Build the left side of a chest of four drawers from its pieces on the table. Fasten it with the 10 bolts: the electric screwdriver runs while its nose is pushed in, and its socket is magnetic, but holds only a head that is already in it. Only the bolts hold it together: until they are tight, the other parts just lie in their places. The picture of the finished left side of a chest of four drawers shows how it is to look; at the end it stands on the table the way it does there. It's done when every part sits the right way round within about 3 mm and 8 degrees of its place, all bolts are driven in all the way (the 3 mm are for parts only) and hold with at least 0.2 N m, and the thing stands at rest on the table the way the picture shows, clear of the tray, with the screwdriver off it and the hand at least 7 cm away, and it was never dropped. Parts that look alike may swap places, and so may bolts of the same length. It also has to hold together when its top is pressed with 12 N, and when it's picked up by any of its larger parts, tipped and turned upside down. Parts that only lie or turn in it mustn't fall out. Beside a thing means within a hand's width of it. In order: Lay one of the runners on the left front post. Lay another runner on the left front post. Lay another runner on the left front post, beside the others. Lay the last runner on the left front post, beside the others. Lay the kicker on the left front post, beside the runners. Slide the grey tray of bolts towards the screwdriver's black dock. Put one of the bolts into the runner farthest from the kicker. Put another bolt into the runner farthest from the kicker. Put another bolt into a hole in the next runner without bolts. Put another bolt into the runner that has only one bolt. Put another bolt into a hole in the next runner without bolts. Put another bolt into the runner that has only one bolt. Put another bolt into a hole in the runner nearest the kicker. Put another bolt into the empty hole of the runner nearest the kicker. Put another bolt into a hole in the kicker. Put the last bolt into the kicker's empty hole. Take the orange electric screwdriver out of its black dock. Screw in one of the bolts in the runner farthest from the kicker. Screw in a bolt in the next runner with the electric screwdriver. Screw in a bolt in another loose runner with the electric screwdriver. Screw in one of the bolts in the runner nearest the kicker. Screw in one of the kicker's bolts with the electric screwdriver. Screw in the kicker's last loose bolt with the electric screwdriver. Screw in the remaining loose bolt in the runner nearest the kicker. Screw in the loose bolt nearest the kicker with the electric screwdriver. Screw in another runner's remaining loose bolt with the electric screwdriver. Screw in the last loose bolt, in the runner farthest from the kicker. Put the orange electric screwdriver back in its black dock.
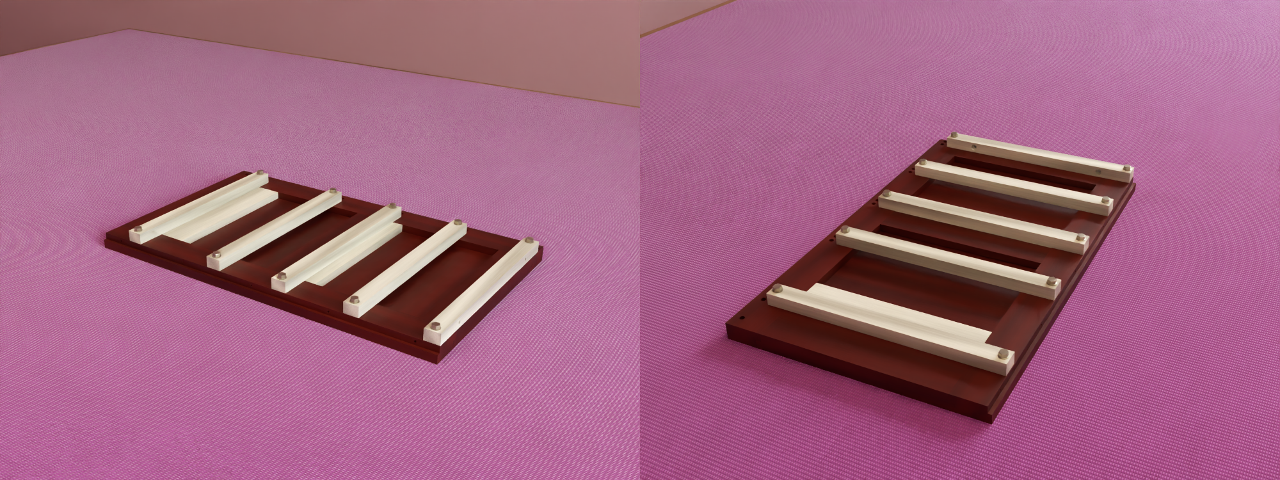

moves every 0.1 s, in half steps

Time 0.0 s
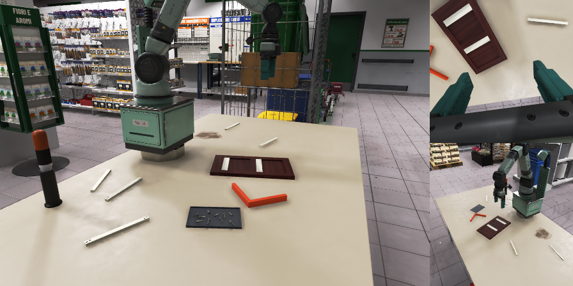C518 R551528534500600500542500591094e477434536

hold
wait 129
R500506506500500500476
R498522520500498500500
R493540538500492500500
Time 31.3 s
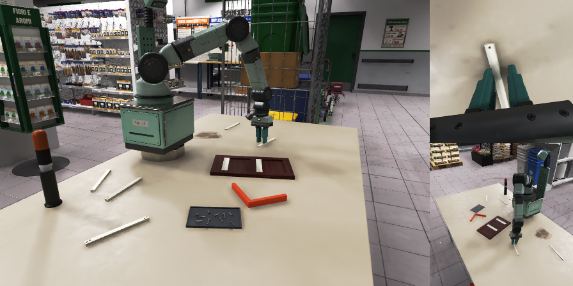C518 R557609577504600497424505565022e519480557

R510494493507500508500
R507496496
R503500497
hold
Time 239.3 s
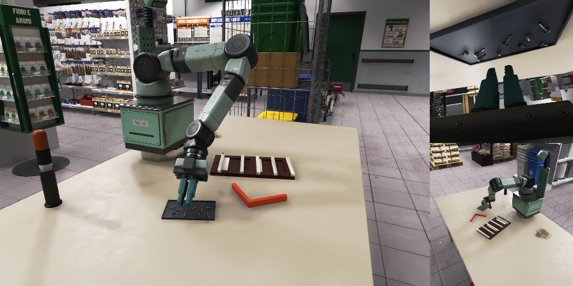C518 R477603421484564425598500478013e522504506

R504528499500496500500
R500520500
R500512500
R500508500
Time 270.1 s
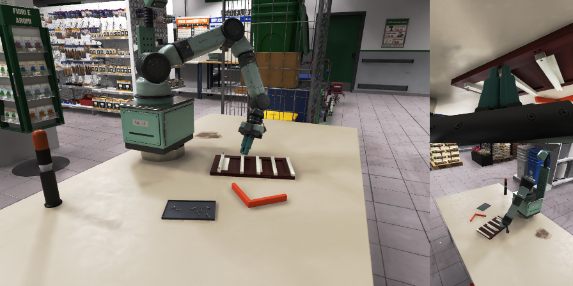C518 R529606529468585458584505446006e516484573

R500504500
hold
R500502500
hold
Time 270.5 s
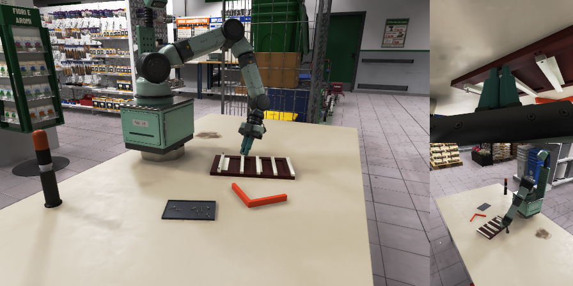C518 R529606529468585458584505446006e516484573

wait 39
R500500500500500500514
R500500500500500500508
hold
hold
hold
hold
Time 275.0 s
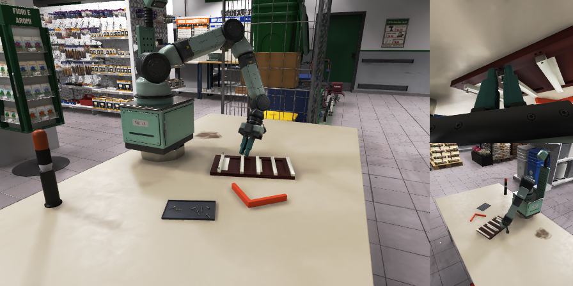C518 R529607529468585458584505446013e516485573

R500498500500500500510
R497482499
R497460497502498499500
R493450477507492496500
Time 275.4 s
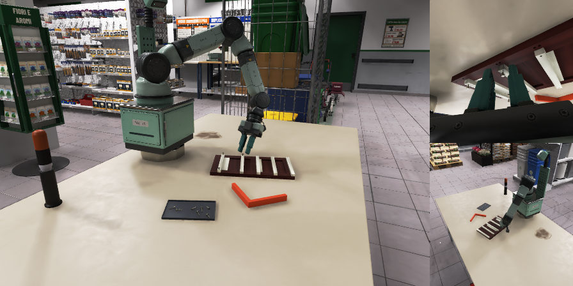C518 R529603529468585458584505447024e514481573

R489452453516486491500
R484464436522482489500
R481476428525478488500
R478488425527478487500
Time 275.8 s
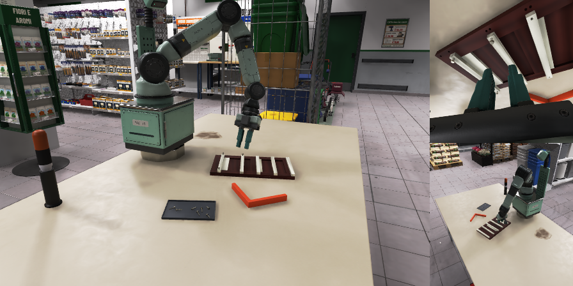C518 R526595517480592467591505458024e512467558

R478494423527478487500
R478498423528478489500
R478500425527478491500
R476504424527478493500
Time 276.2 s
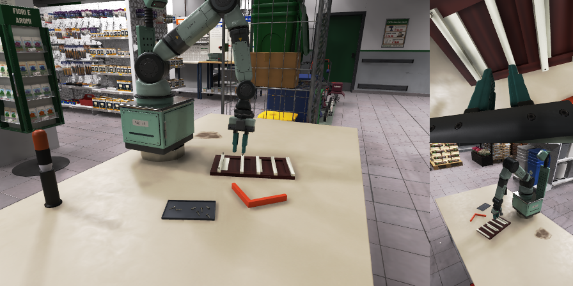C518 R521594501492598484597504475024e508459527

R472506425529478493500
R471504423530478495500e415504319
R469502424530478495500
R469504422530480497500
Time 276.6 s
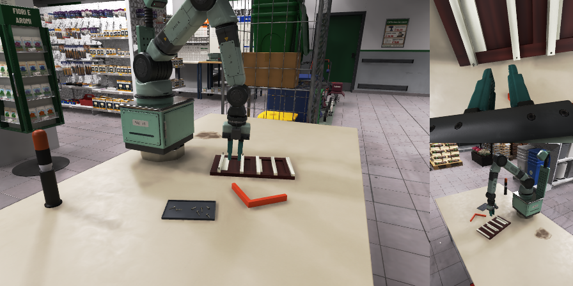C518 R516595485497600503600504492024e492459492

R469506422530480497500
R470504426531478499500
R468502426530478501500
R468500426530480501500
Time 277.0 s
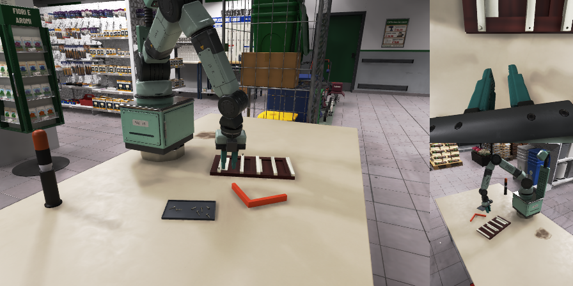C518 R509596469496597525600502508024e472469469

R469500424530480503500
R469502424530478503500
R470502426529478505500
R467506422530478507500
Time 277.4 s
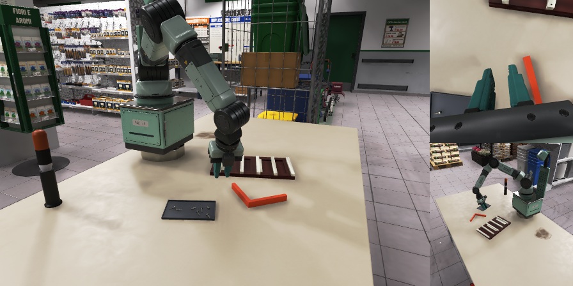C518 R503596453489589544597501524024e463483457

R467508424530478507500
R468514426528478508500
R469518428526478510500
R476528445520484510500
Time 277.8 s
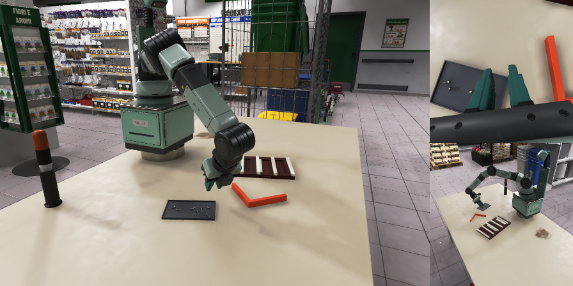C518 R496598437476577559592499539024e466505452

R485536465511490507500
R493530483
R498514494501498502500
hold
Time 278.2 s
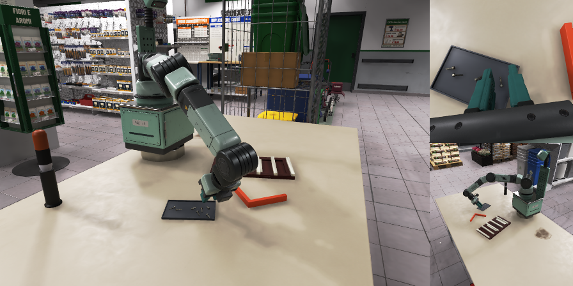C518 R494603433471573562590499543024e469518452

hold
hold
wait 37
R498502501500498500487
R495514497500496500500
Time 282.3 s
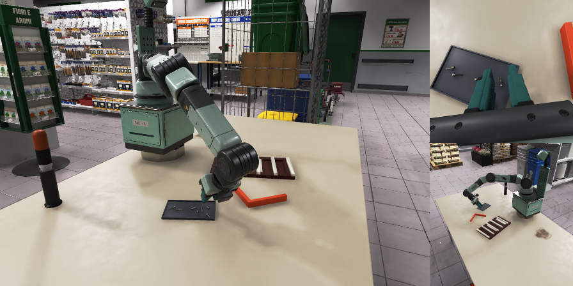C518 R494603432471573561590499544024e469518453

R491526497500494500500
R492524496
R497514497500498500500
R500508500
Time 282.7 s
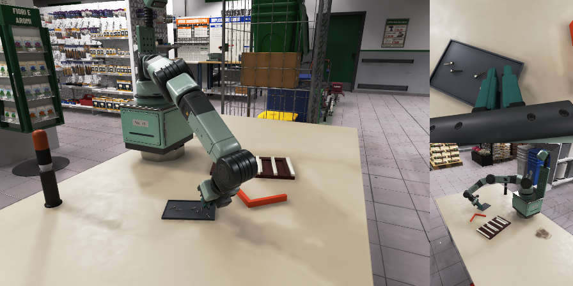C518 R493607432469573561589499546011e470522453

R501506502
R500504500
R500504500
R500506500
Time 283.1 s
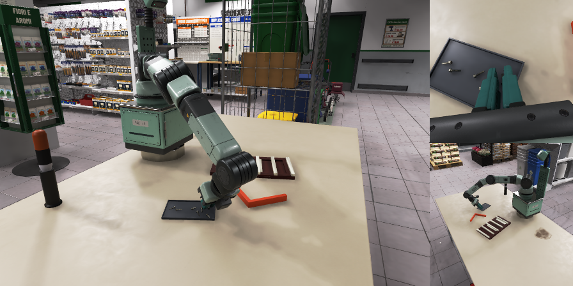C518 R493608432469573561589499546011e470523453

hold
R500502500
hold
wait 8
R500502500500500500489
